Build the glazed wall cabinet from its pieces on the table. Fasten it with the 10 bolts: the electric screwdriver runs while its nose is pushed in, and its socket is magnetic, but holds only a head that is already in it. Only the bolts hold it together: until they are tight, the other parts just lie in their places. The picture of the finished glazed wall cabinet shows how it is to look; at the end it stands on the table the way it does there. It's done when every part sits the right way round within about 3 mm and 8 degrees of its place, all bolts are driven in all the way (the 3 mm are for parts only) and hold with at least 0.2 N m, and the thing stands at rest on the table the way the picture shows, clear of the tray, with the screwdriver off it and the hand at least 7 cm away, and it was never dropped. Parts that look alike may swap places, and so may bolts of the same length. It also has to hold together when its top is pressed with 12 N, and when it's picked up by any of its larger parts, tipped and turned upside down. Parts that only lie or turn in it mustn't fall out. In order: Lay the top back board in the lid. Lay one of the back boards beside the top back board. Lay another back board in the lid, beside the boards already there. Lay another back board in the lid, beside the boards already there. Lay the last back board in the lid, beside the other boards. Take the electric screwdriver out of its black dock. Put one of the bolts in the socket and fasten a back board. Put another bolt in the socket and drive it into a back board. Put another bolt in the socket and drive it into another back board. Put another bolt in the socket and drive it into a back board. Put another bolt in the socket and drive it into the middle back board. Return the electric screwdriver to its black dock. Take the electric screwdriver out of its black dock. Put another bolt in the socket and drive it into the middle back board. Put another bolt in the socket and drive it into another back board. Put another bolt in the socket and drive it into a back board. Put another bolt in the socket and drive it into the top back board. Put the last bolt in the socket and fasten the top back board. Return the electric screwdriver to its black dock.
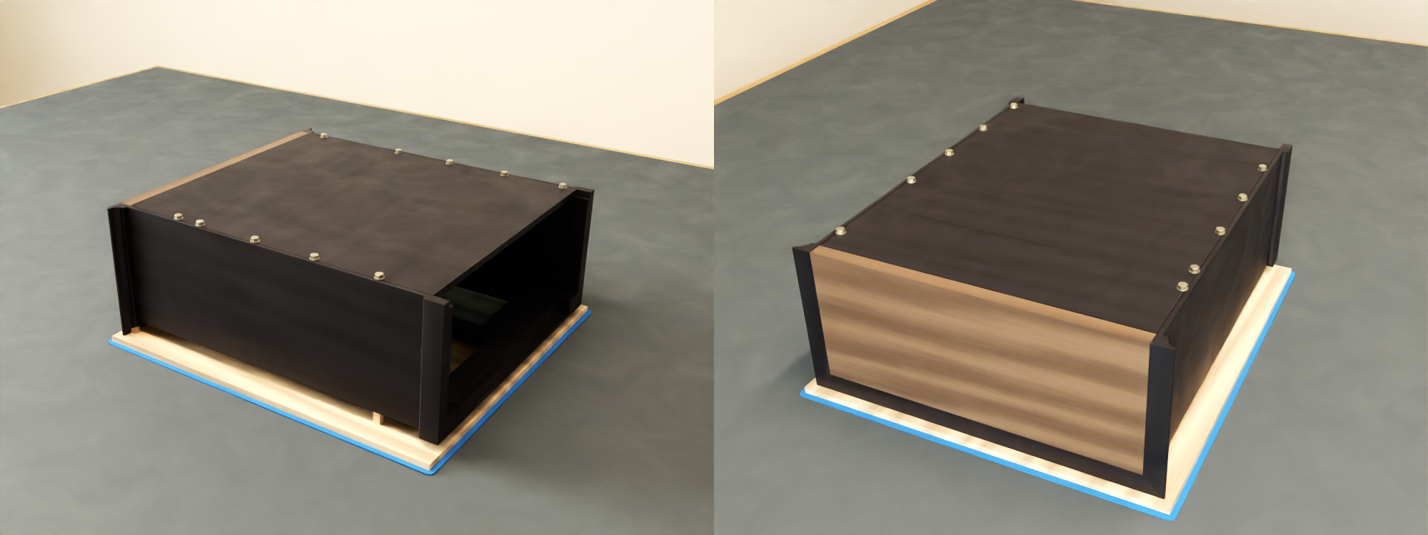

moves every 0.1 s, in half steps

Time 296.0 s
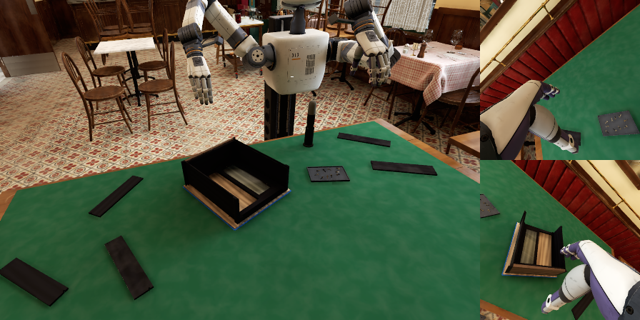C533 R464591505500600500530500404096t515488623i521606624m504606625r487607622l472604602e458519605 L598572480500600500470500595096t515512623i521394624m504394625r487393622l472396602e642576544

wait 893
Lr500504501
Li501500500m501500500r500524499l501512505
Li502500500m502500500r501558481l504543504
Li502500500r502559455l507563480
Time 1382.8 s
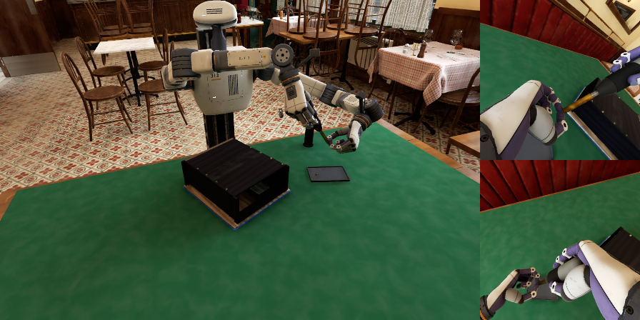C533 R556600464560578516475538411025t515524624i524562625m507566625r489544556l478541551e452560493 L574630471409542501494485599000t518462606i520449607m506455564r490458557l478459552e605623574

R500500500490486497500 L500498500503506503500
R498498499487480496500 L498498499506510508500
R499498502489484496500 L498498499505508510500
R499500502498496499500 L498498499501500504500
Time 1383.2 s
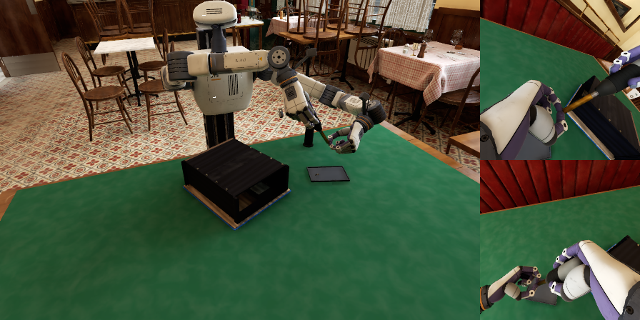C533 R556600464560578517486532406025t516524624i524562625m507565625r489544556l478541551e449561491 L574630470408538507500481598000t518462606i520449607m506455564r490458557l478459552e604623571

R499500502504506501500 L500498500498496501500
R501500502506508502500
hold
hold
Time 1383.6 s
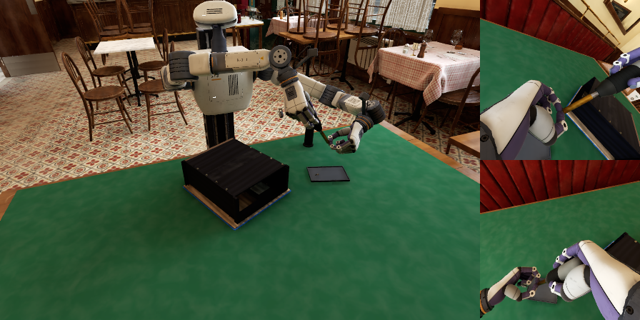C533 R556600464560578517482534408025t516524624i524562625m507565625r489544556l478541551e450561492 L574630471408538505498482598000t518462606i520449607m506455564r490458557l478459552e604624572

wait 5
Li500502499m500500501
L501500502t501498499r500500501
L503504503m500501502l501501501
L504506501r500501502
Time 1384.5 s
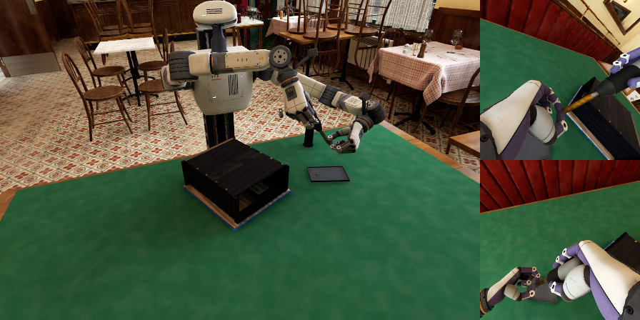C533 R556600464560578517482534408025t516524624i524562625m507565625r489544556l478541551e450561492 L574630471407538505498483598000t518462606i519449608m506456565r490458558l478459553e604624572

R498498499 L504506501m500501502l500501502
Lr500500502
Lt500499499m500500502
hold
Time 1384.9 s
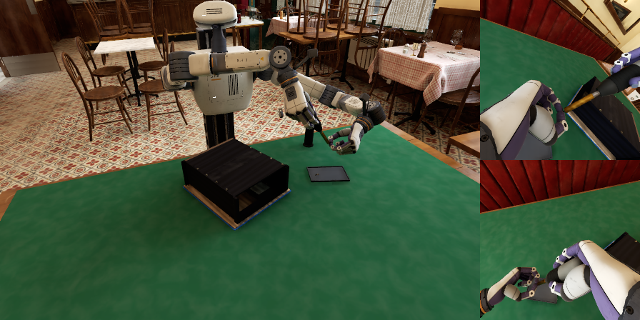C533 R556600464560578517482534408025t516524624i524562626m507565625r489544556l478541551e450562492 L574631471408538505498483598000t519462606i519449607m506456568r490458560l478460555e604624572

Ll501500501
Li500501499r500501501
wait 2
Lt499498500
Lm500500501
hold
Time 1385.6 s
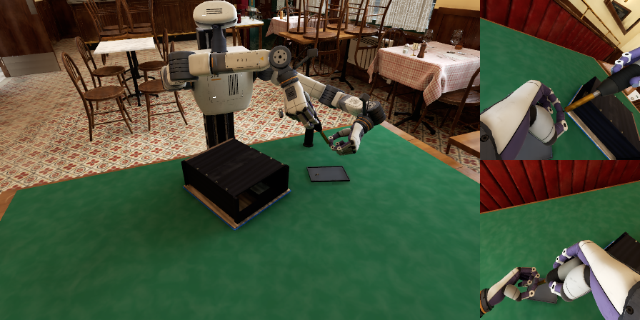C533 R556600464560578517482534408025t516524624i524562626m507565625r489544556l478541551e450561492 L574631471408538505498482598000t518461606i519448608m506456569r490459561l479460555e604624572

Li500502499
hold
Lt500499499
hold
hold
hold
hold
hold
hold
hold
hold
hold
hold
hold
hold
hold
hold
hold
hold
hold
hold
hold
Rt501524493
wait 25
Rm499486494
hold
hold
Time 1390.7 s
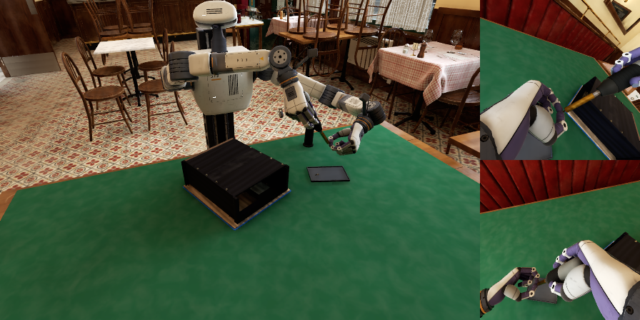C533 R556600464560578517482534408025t516524624i524562626m506565625r489544556l478541551e450561492 L574631471408538505498482598000t518461606i519448608m506456569r490459561l479460555e604624572

hold
hold
hold
hold
Lt499499500
hold
hold
Lt500499499
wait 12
Rt500524493
hold
hold
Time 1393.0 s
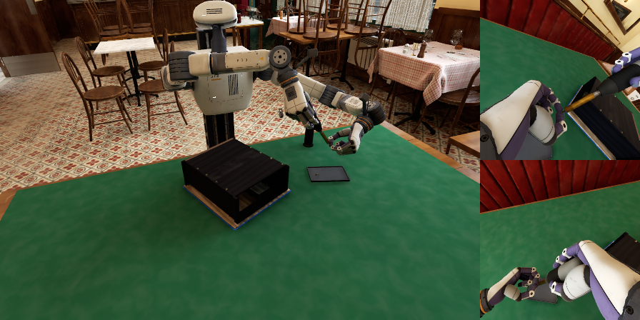C533 R556600464560578517482534408025t515524624i524562626m506566625r489544556l478541551e450561492 L574631471408538505498482598000t517462606i519448608m506456569r490459561l479460555e604624572

hold
Li501503499
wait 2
Rt501524493
hold
Li500502498
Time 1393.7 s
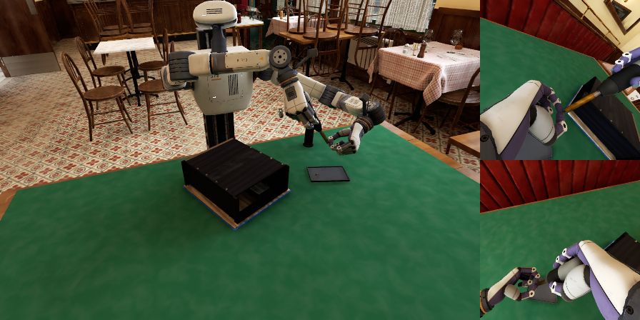C533 R556600464560578517482534408025t515524624i524562625m506566625r489544556l478541551e450561492 L574631471408538505498482598000t517462606i520449608m506456569r490459561l479460555e604624572

hold
hold
hold
Lt501498500
hold
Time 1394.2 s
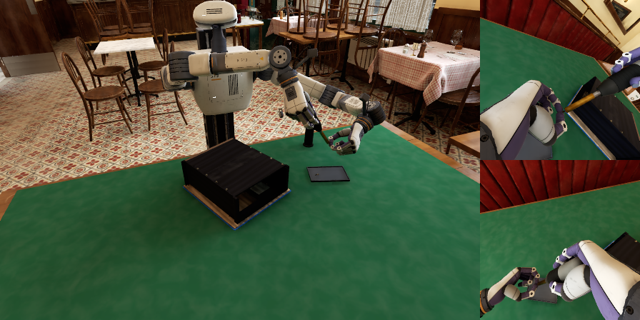C533 R556600464560578517482534408025t515524624i524562625m506566625r489544556l478541551e450561492 L574631471408538505498482598000t517462606i519449608m506456569r490459561l479460555e604624572

hold
Rt502524493
hold
hold
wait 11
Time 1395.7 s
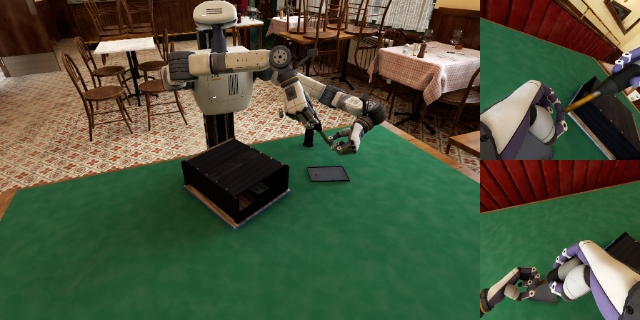C533 R556600464560578517482534408025t515524624i524562626m506566625r489544556l478541551e450561492 L574631471408538505498482598000t518462606i519449608m506456569r490459561l479460555e604624572

Le503492503
Le511478505
Le516466509
Le516462509
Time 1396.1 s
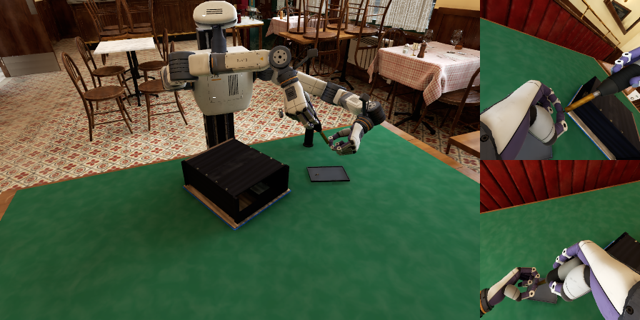C533 R556600464560578517482534408025t515524624i524562626m506566625r489544556l478541551e450562492 L574631471408538505498482598000t518462606i519449608m506456569r490459561l479460555e606621573

L500498500t500498499e515460507
Le513460506
Le511462504
Le510462503
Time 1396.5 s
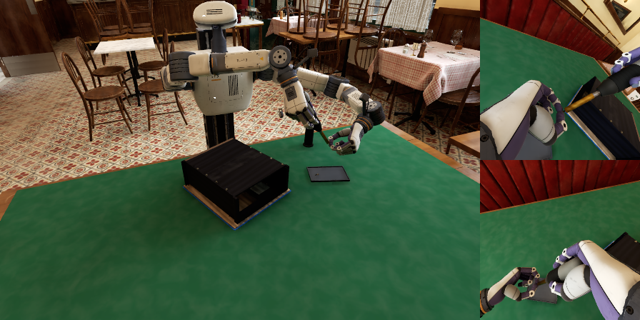C533 R556600464560578517482534408025t515524624i524562626m506566625r489544556l478541551e450562492 L574631471407538505498483598000t518462606i519449608m506456569r490459561l479460555e608613574

Le508462502
Li500502499e506464502
Le504466499
hold
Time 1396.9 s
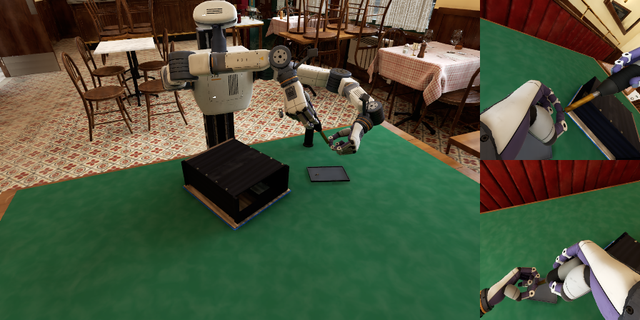C533 R556600464560578517482534408025t515524624i524562626m506566625r489544556l478541551e450561492 L574631471407538505498483598000t518462606i519449608m506456569r490459561l479460555e610606574

hold
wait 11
Lt500499499i500501499
L500500500t500499500i500501500
Lt500502500i500498500
